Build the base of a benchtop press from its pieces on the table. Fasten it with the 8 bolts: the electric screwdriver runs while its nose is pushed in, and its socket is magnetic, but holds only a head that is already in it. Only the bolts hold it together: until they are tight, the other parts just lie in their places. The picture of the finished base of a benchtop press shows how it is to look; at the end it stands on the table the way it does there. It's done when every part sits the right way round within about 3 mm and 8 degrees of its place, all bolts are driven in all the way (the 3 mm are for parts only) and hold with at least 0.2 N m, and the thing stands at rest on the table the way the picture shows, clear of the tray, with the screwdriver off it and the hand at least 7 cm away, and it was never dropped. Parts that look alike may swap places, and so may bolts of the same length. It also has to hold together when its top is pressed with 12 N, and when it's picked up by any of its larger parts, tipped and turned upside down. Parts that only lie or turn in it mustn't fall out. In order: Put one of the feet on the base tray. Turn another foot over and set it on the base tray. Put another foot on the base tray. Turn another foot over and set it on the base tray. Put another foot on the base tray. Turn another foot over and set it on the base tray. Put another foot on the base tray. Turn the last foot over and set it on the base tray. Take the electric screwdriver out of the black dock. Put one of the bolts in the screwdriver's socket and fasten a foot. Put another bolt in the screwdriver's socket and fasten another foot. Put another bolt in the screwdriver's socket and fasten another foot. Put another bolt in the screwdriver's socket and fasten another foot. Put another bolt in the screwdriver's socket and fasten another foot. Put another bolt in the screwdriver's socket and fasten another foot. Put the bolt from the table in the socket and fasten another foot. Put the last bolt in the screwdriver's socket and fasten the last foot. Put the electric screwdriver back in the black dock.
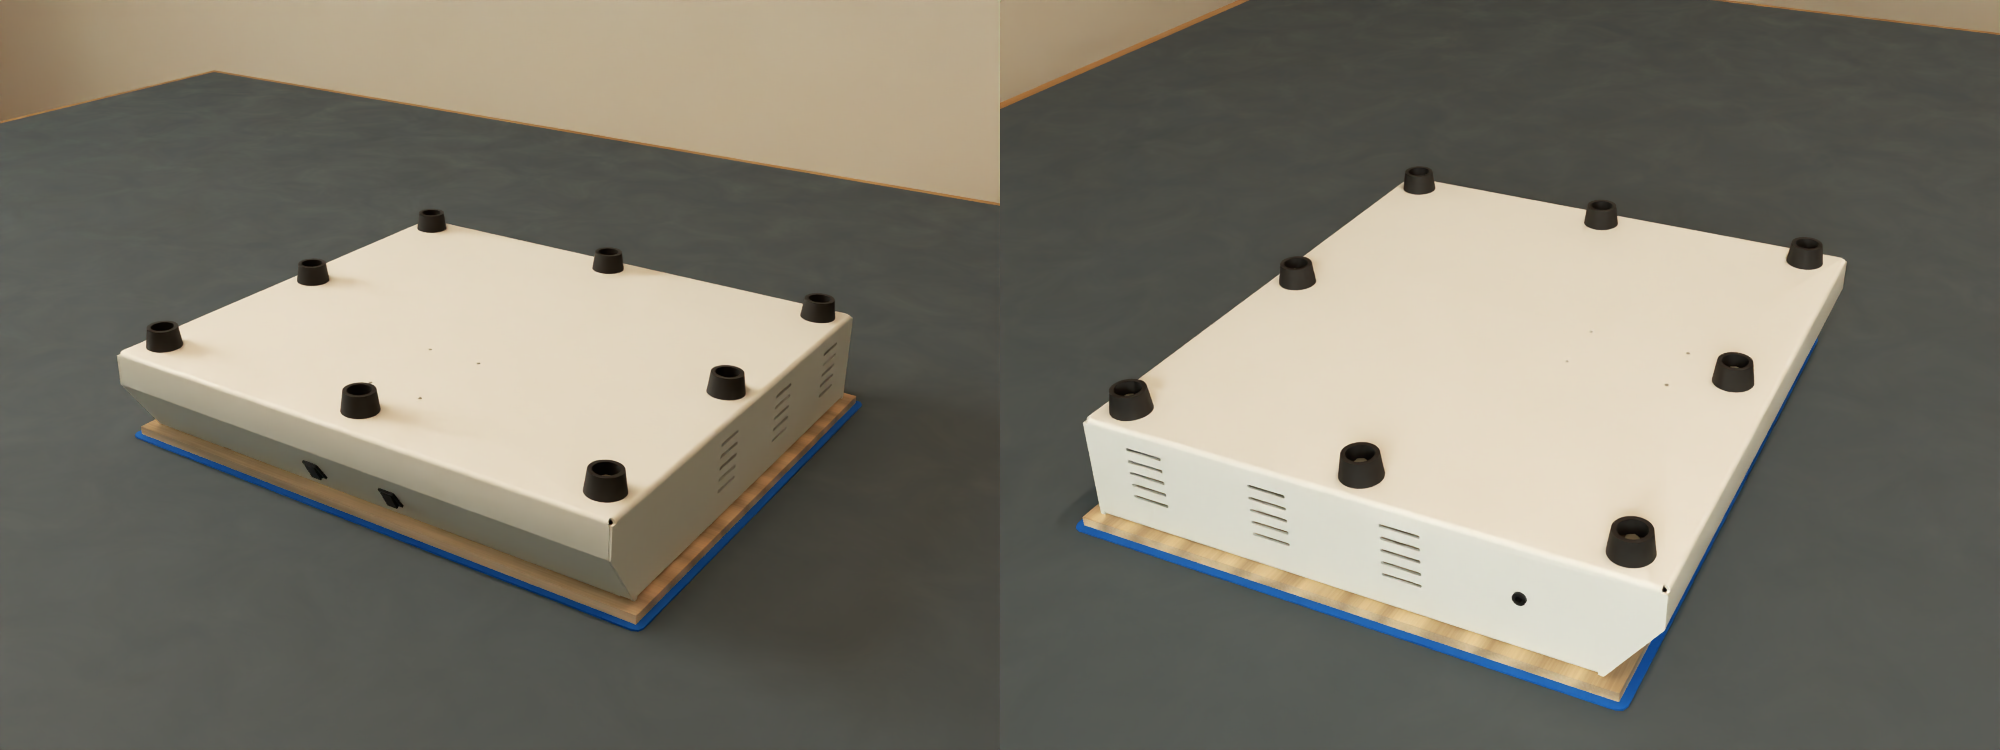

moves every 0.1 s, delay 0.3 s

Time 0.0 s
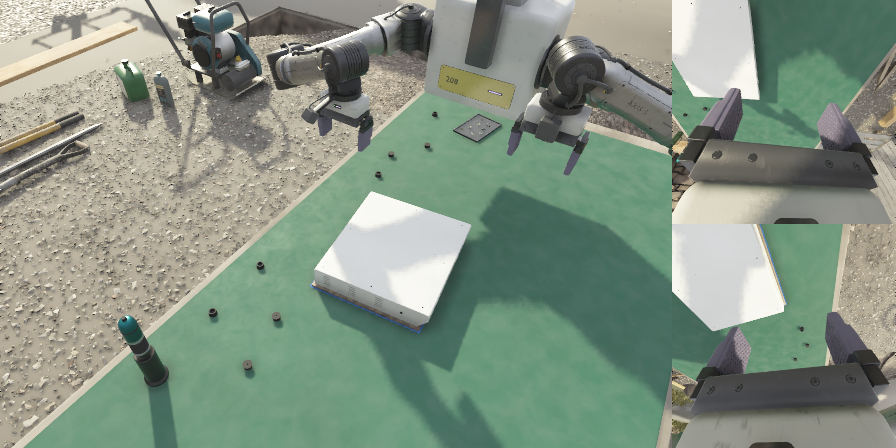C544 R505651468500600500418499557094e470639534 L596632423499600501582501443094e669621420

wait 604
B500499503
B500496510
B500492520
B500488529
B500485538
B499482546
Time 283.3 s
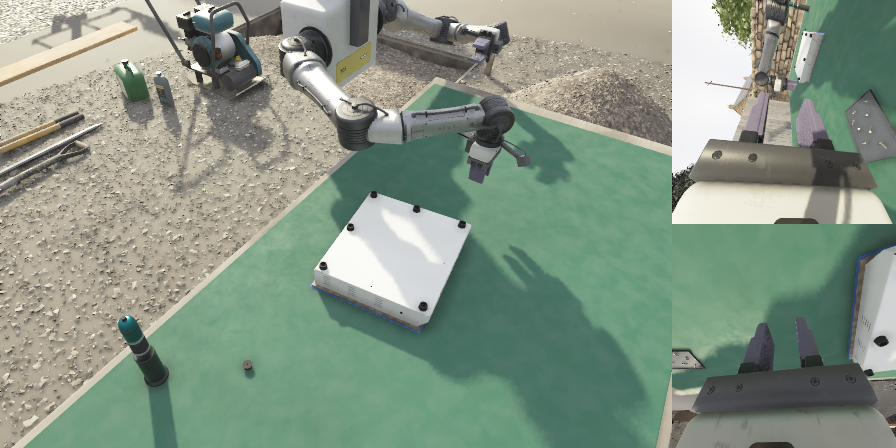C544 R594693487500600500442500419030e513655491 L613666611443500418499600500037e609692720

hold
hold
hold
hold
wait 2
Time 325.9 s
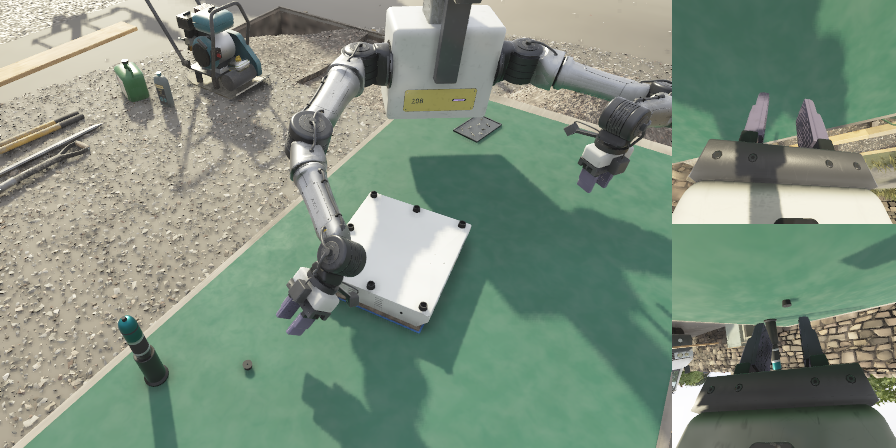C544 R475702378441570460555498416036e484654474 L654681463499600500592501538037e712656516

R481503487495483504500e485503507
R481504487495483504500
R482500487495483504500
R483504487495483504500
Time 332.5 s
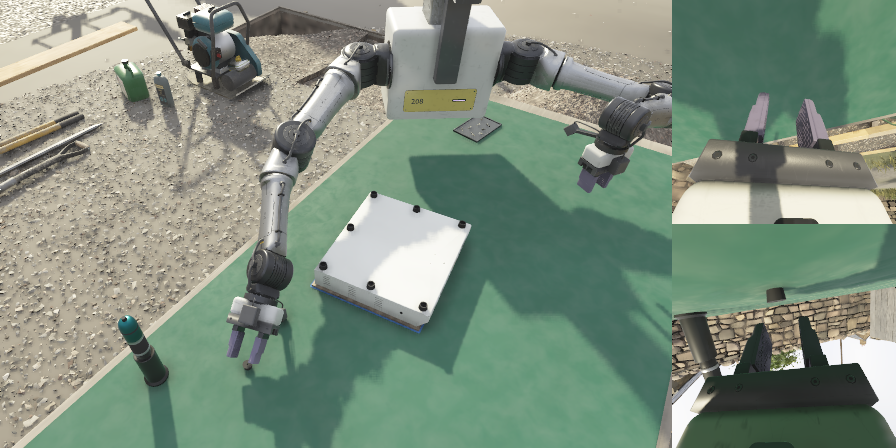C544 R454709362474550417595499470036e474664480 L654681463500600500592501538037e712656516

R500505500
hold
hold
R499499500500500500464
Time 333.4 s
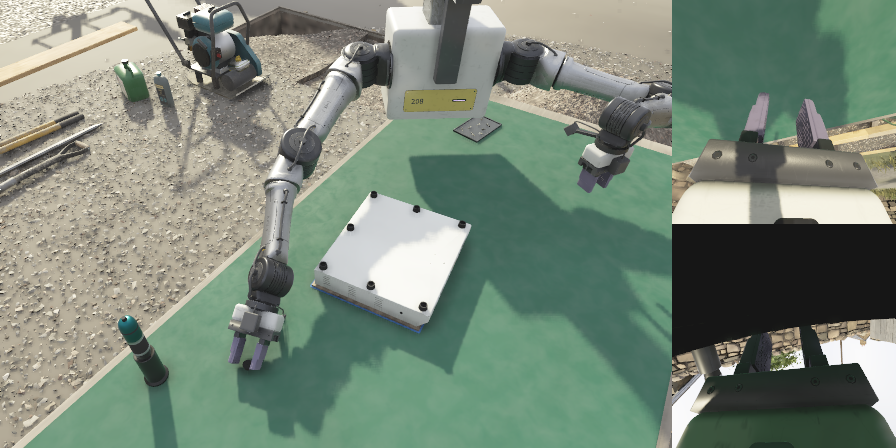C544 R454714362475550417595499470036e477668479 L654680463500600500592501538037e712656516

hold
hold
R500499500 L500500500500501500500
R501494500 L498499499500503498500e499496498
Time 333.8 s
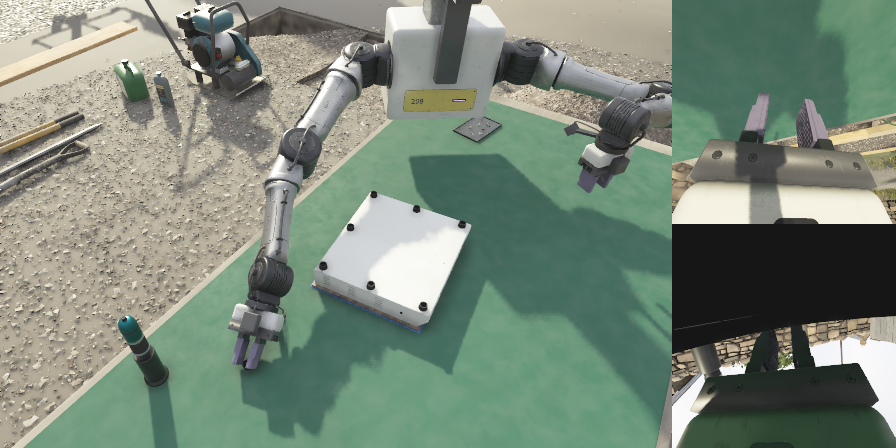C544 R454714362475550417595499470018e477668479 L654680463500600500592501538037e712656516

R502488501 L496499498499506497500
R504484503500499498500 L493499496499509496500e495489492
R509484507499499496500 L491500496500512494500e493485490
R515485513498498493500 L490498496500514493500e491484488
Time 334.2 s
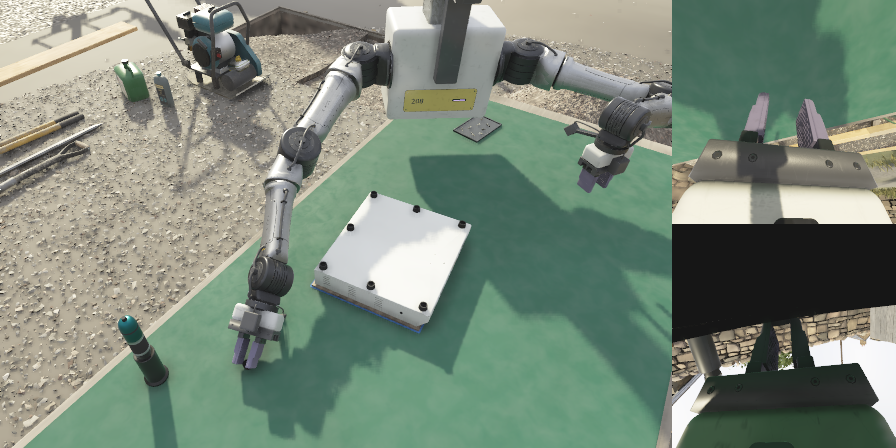C544 R454713363475550417595499470018e477667479 L654680463501600500593499537037e712656515

R522489518497497490500e466488520 L489498495499516493500e490483488
R527493522498497488500 L488500494499517493500e489484487
R529491525498498487500 L489498495500516492500e488484488
R529487524498498487500e474496520 L489497494500516492500e487481488
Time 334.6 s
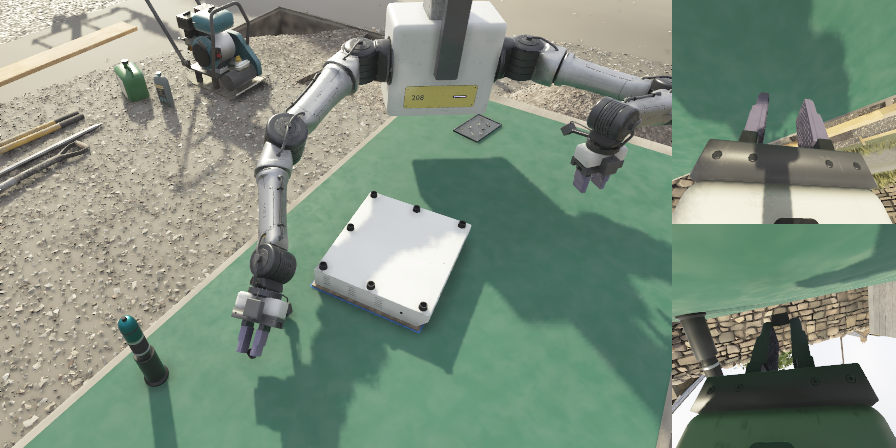C544 R458705366479550416596493472018e468659483 L651679461509600498598492520037e709650511

R529489523498497487500 L489498493500516492500e487482489
R529486524498497487500 L488496493499516493500e488482490
R529488525498497487500 L488498494498517493500
R529491524498497487500 L488499495498517492500
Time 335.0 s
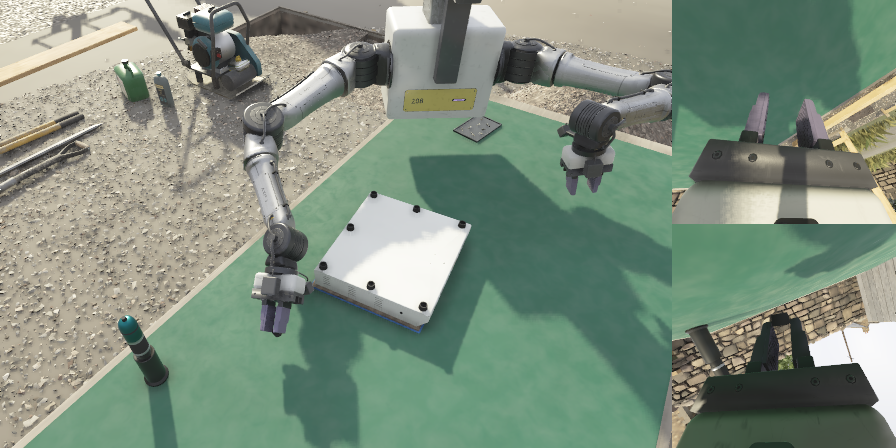C544 R470702376491550414594475475018e454658492 L646680458519598494598480495037e704643506

R529491524498497487500 L488498495498516493500
R529489524498497487500 L488498494497516493500
R529489523499497487500 L487498494497516493500
R529489523499497487500 L486497494496517494500
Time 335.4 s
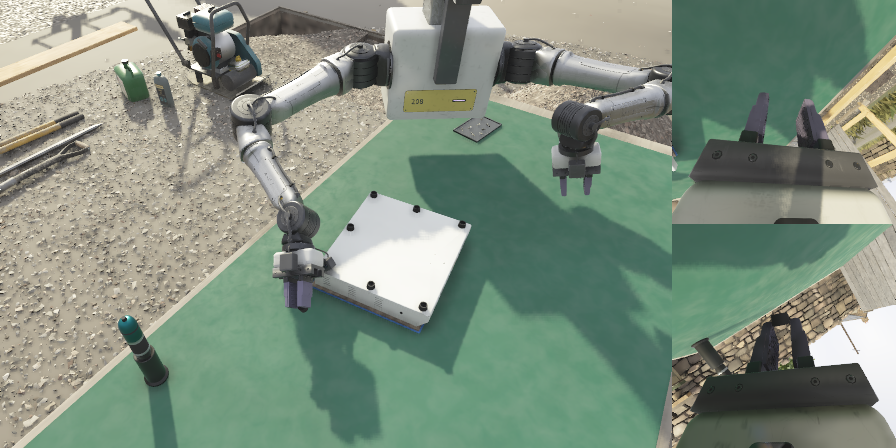C544 R483696387504548412588456480018e447658500 L640678456528595486591469471037e699638501

R528489524498498487500 L486497494495517494500e492493495
R529489524498497487500 L486498495495516495500
R529488524498497487500 L486498495495516495500
R529488523498497487500 L486497495494516495500
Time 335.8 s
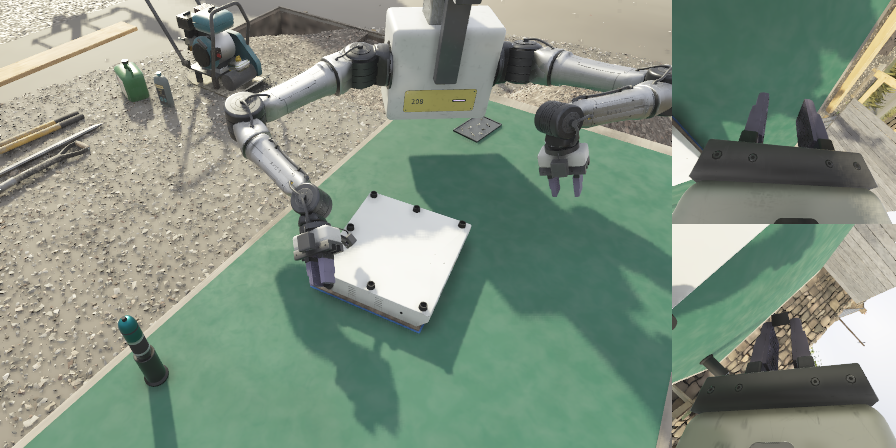C544 R495691398516544412578440484018e442659506 L635677453533591474577458452037e694636497

R529489524498497487500 L486497495494517496500
R528489524498498487500 L486498495494517496500
R528489524498498487500 L485498496494516495500
R529488523498497487500 L485498496493516496500
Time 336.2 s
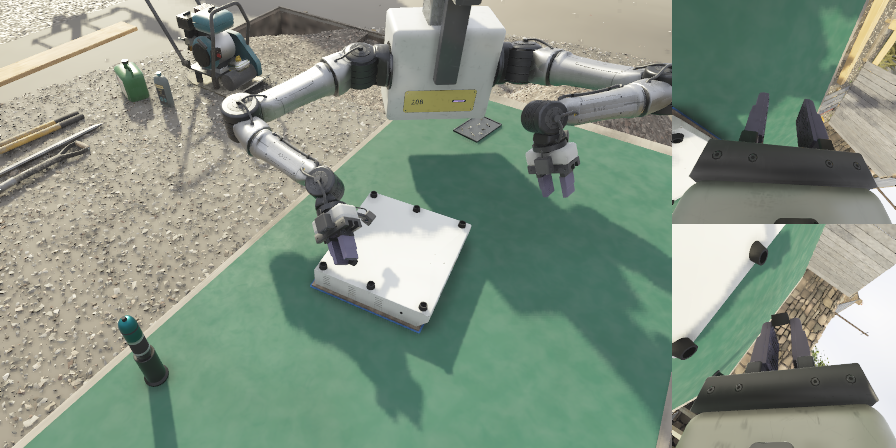C544 R508686409528537411565425489018e440662510 L629676450532585459559448438037e691634495

R528487523498497487500 L484498496493516497500
R529487524498497487500 L485498496493516497500e498496499
R528488524498497487500 L484497497493517497500
R528488524498498487500 L483497497493517498500e501506499
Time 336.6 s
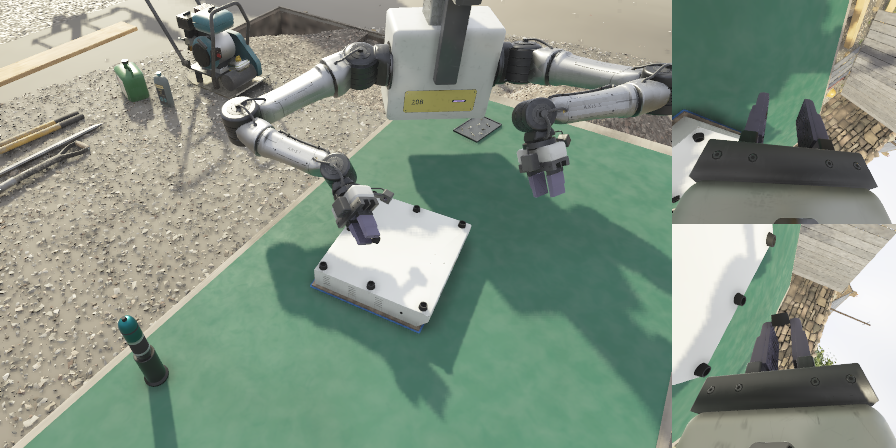C544 R520681419537528412549413493018e439666512 L622675448525579443539438431037e690634494

R528488524498498487500 L483498497493516499500
R528487524498497487500 L483497497493516500500
R528487523498497488500 L483497498492517500500
R526488522499498489500e510513490 L483498499492517500500
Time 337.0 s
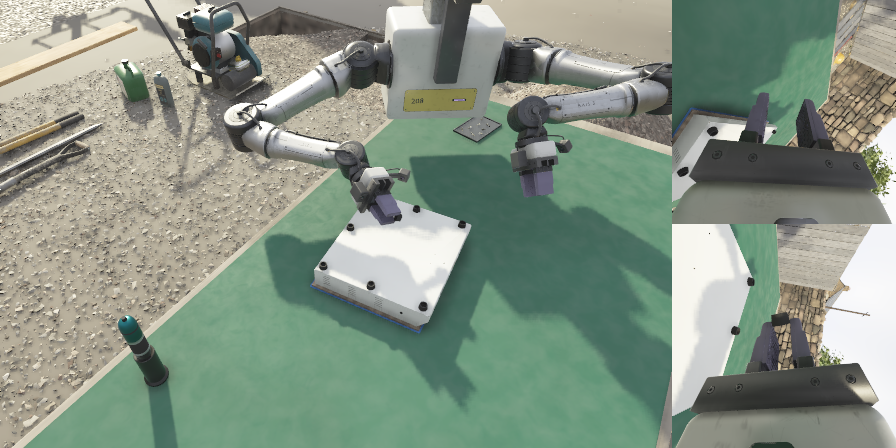C544 R532675430545518413531405497018e440671511 L615674446512571431518430431037e689634493

R523490520499498489500 L483498499492516501500
R519492517499498491500 L483497500493516502500
R516493514500498493500 L482497500493517502500
R512495510500499494500 L482498500492517502500
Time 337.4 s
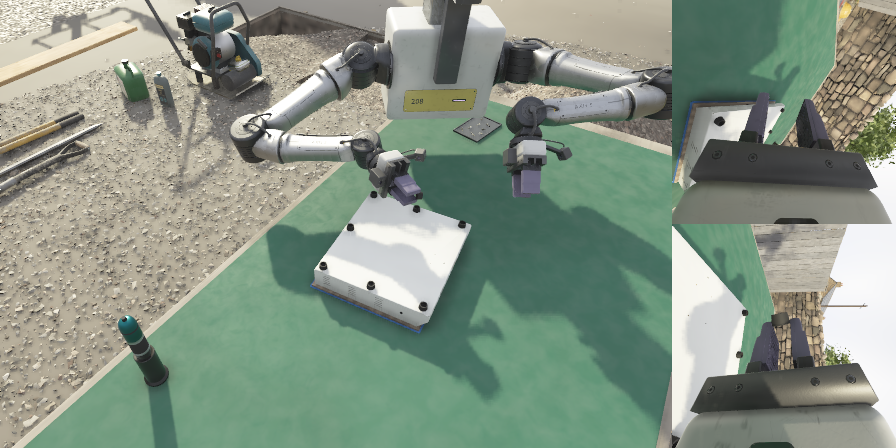C544 R544669441550507414513401499018e445678508 L607673445494562422500422438037e690636494

R508497506499499496500 L483498500492516503500
R503498503 L483497501493516503500
R501499501 L482497501493517503500e504504503
L482497501493517503500
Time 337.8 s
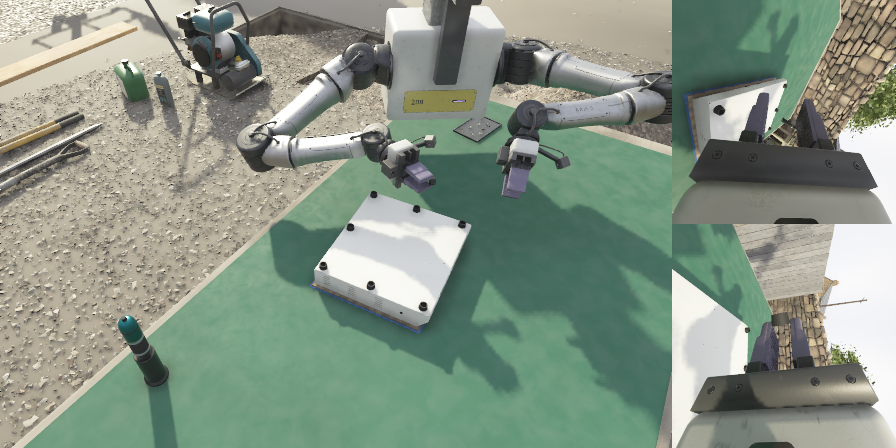C544 R551666447553501415501400500018e449683505 L599672445473553420488415448037e692640495

L482497502494517504500
L482497503494517505500
L482497504494516505500
L482497504495516506500
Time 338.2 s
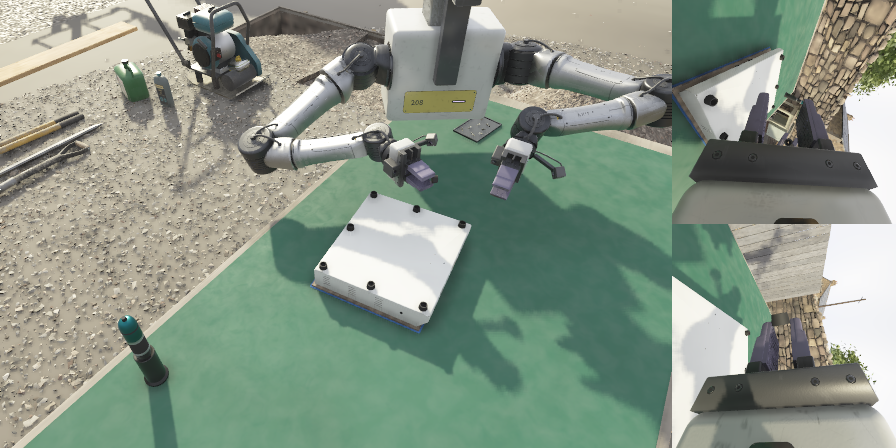C544 R552666448554499416500400501018e450684505 L591670445451543424480410462037e694642496

L482496504496517506500
L483497505496517506500
L483497506496517507500
L483497505497516507500
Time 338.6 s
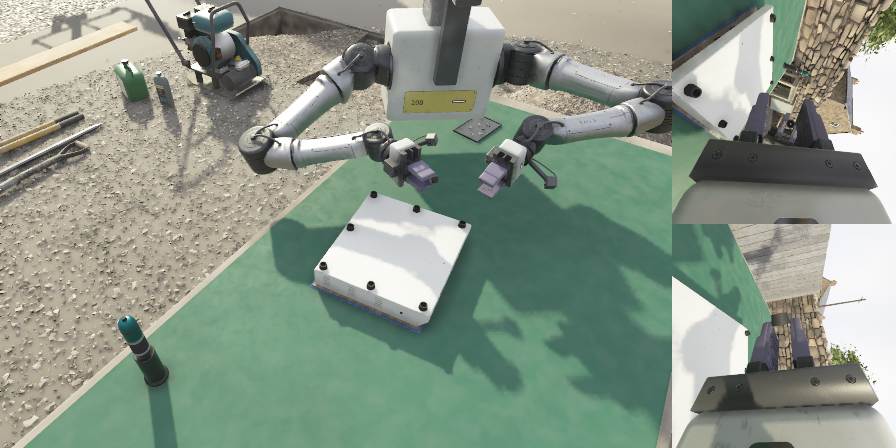C544 R552666448554499416500400501018e450684505 L583669447430532436479405475037e695647496

L483497505496516507500
L482497506496517507500
L482497506497517507500
L484497506497516507500
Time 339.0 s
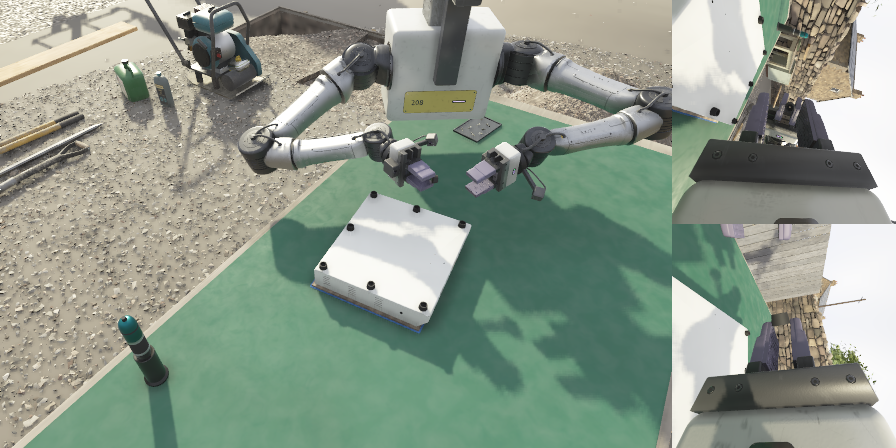C544 R552666448554499416500400501018e450684505 L575668449414521454484402486037e693650494

L485498506497515507500
L487498505497514506500
L489498504498511505500
L492498503498508504500
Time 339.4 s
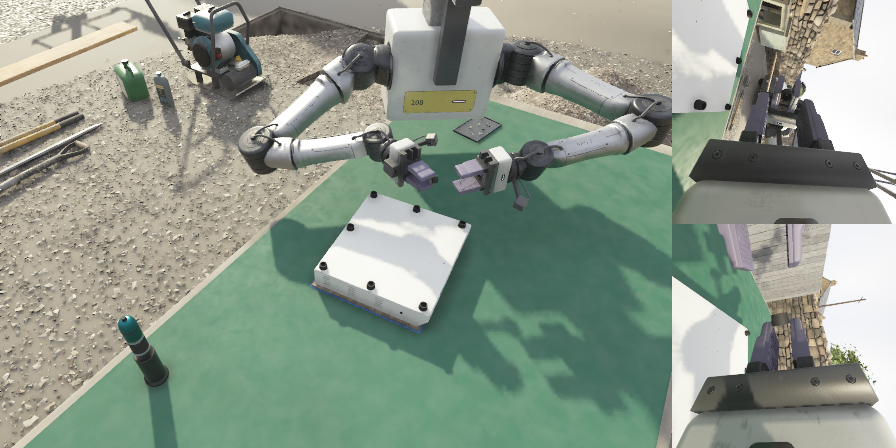C544 R552666448554499416500400501018e450684505 L568666451403510477492401495037e689653491

L495499502499506502500
hold
hold
hold
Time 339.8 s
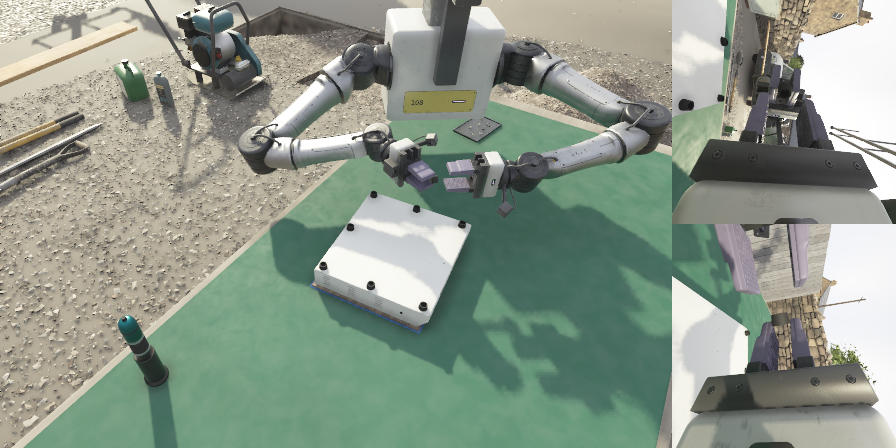C544 R552666448554499416500400501018e450684505 L563665453400501494499400499037e684656488

hold
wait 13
L497500500
L492500500
L489501500
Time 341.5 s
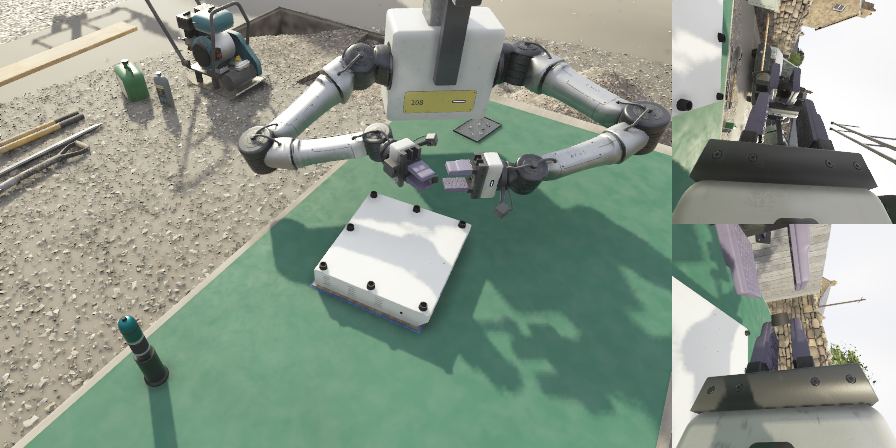C544 R552666448554499416500400501018e450684505 L562665453400501496499400499037e683655487

L489500499
L491500500
L493500500
L495500500
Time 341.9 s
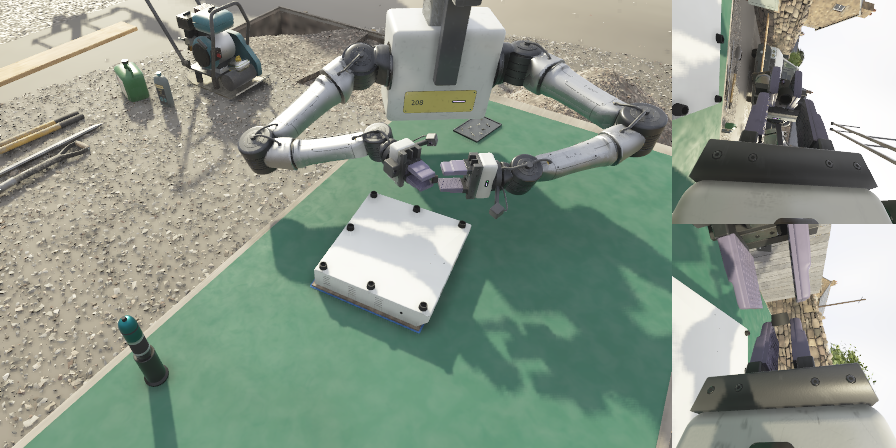C544 R552666448554499416500400501018e450684505 L559666453400501496499400499037e681656486

hold
hold
L500500500500500501464
hold
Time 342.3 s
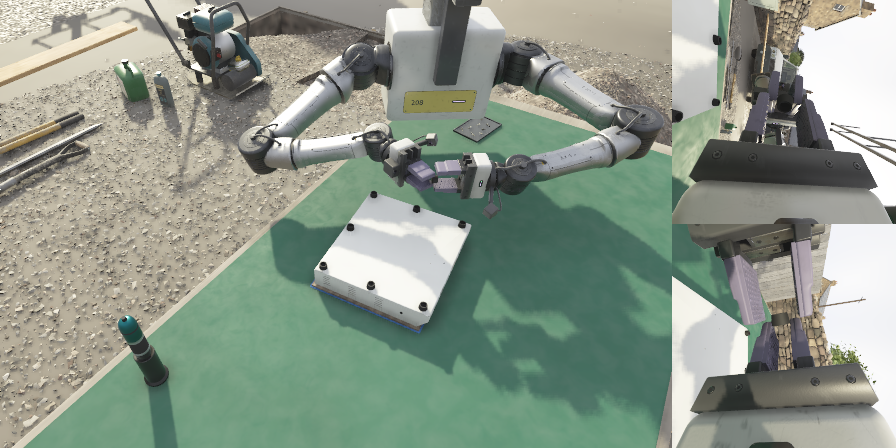C544 R552666448554499416500400501018e450684505 L556666453400501496499400499037e678657484

hold
hold
hold
hold
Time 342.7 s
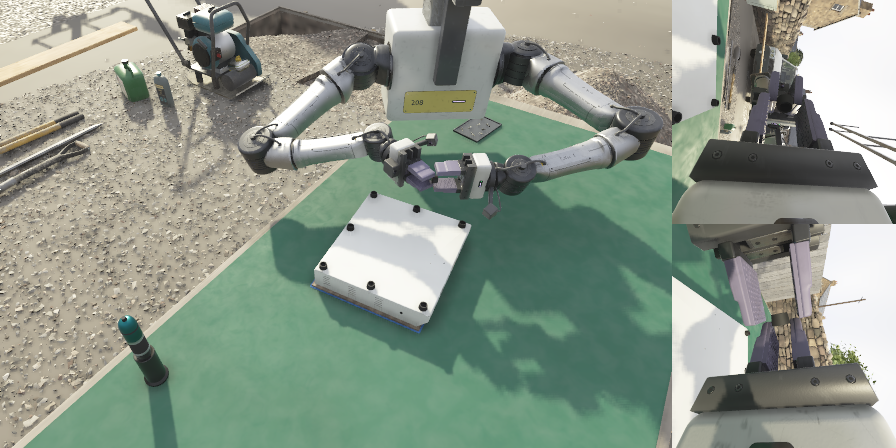C544 R552666448554499416500400501018e450684505 L556666453400500496500400499031e678657484

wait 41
R500500500500500500514
hold
hold
hold
hold
hold
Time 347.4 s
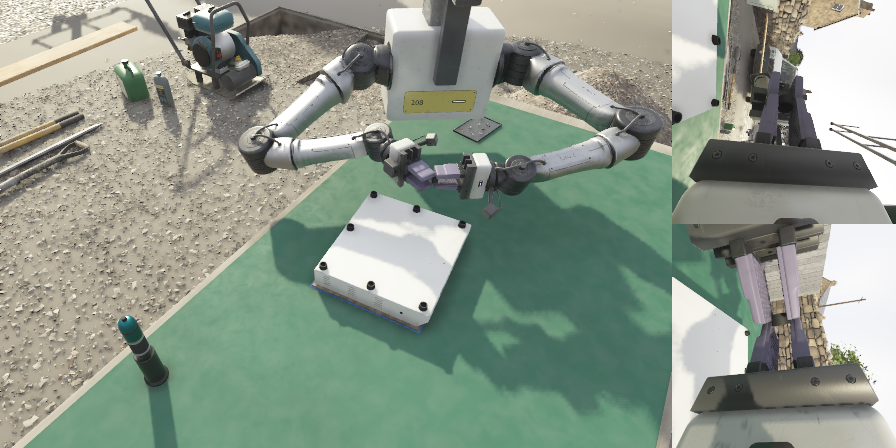C544 R552666448554499416500400501018e450684505 L556666453400500496500400499017e678657484

hold
R497500505 L504501500
R492500512 L509501500
R490501515501496501500 L513501500500499499500
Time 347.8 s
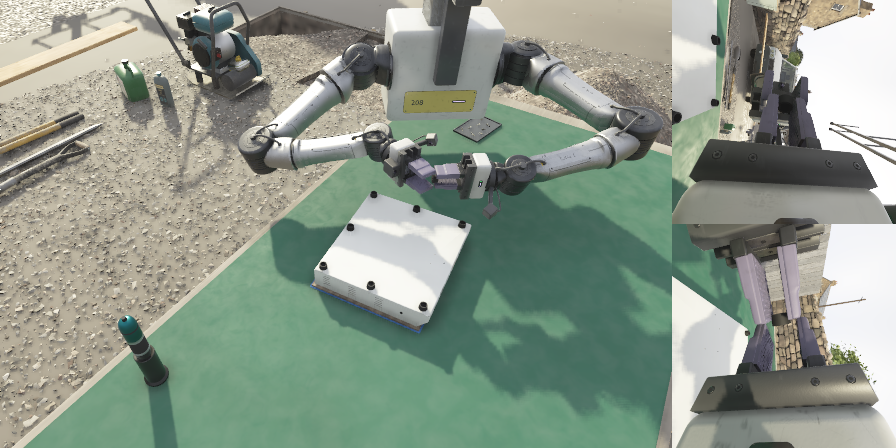C544 R552666448554499416500400501032e450684505 L556665453400500496500400499017e678657484

R491502513503491503500 L516502499500497497500
R493502508503487505500 L512503496501495496500
R495502504503484506504 L505504493502493494500
R496503502504483507500 L500505493502492493500
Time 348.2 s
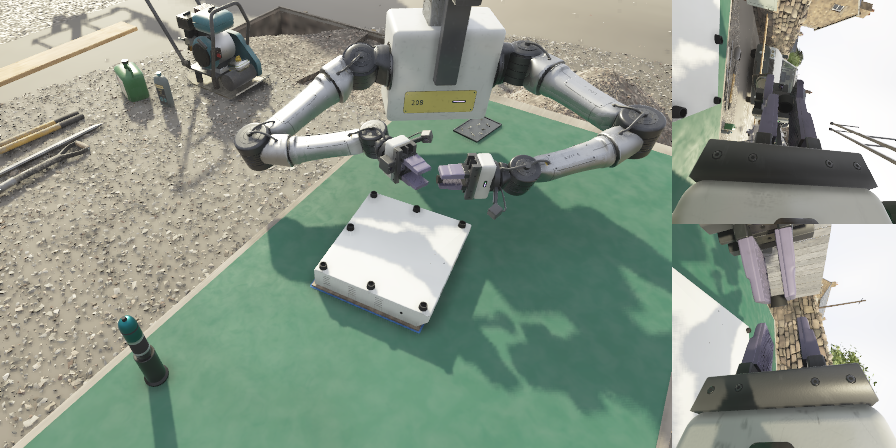C544 R550666452556500417500400500032e446682509 L559666453400501496499400499017e681657486

R496503502504483507500 L498505493502491492500
R495503502504484506500 L498505493502491493500
R496503502503486505500 L499505494501491493500
R497502502503487505500 L500505495501492494500
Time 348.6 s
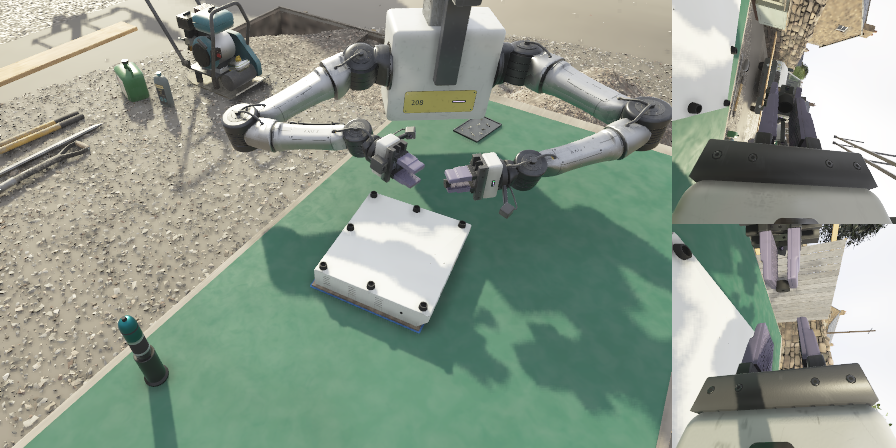C544 R547667455572510432510401496032e438671515 L563668451401509486491400497017e684652487

R498501502503490504500 L500504496501494496500
R498500501502494502500 L499502497501497497500
R500501501501495501503e501479499 L499501498501498498500
R503502502501495501500 L500501498501498498500
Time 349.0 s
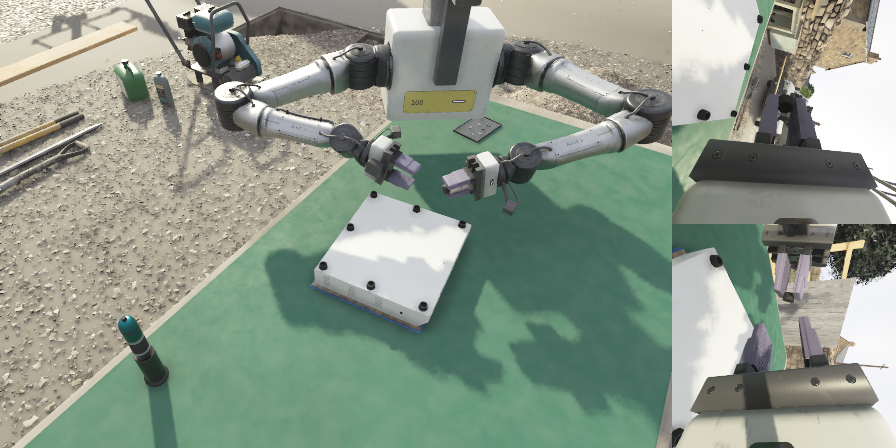C544 R546669456584519450519402494036e434656517 L562670448406519473482402492017e682647487

R502502502501495502500 L500502498501497498500
R497500500501497502500 L500501498501497498500
R494499498501498502495e508463499 L499502498500498498500
R496501500501497502500 L499502498500498498500
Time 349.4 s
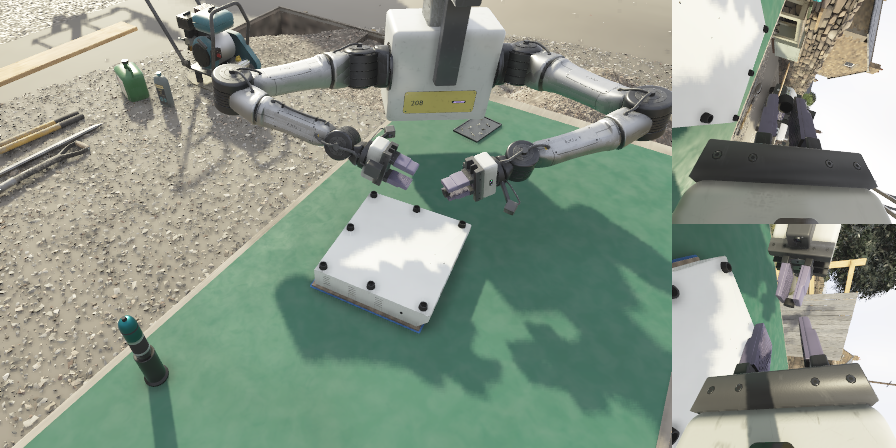C544 R546669457588522458521402494036e435644517 L562671447408523470479403490017e681644486

R498502501501494503496e511472496 L500503497501496497500
R497502502502490504506e512474497 L501504496502494495500
R496502502502487505500e509482497 L500504495502493494500
R495503502502485506500e507490495 L499505494503492494500
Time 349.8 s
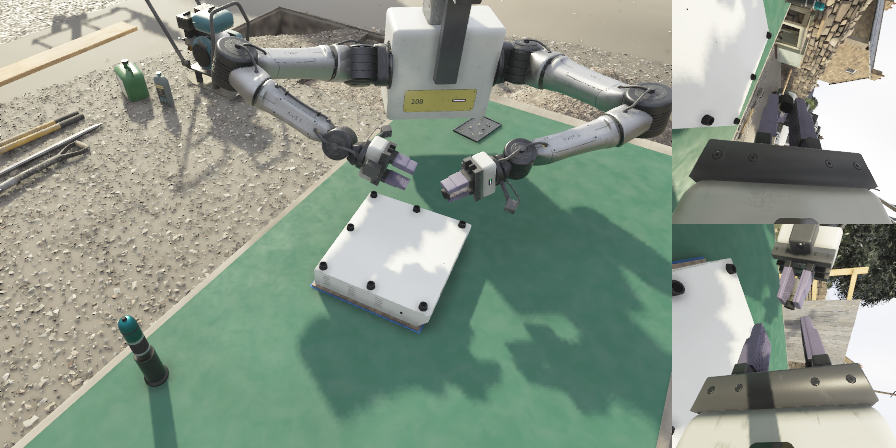C544 R544669457589524462524403495039e439627516 L562671446409526466476403489017e680643486

R494503503503483507500e508492494 L499506493504490493500e487479497
R493504503502483508500e509492493 L500506492504490493500
R493504503501483508500e509494491 L500506493504490493500
R494503503500483507500e507499490 L500506493505490493500
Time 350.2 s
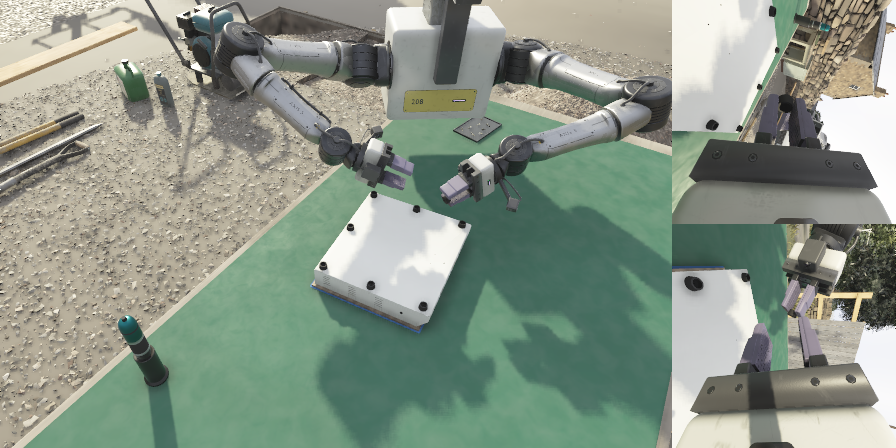C544 R542670457593531480531405498035e443619514 L562674444416534458470406482017e677637485

R494503503499482507500e506503490 L499506493505490493500
R493502502498483507500e504506490 L499506493505490493500
R492502502498483507500e503509490 L500506493505489493500
R492503503498483506500e503510489 L500505494505489493500
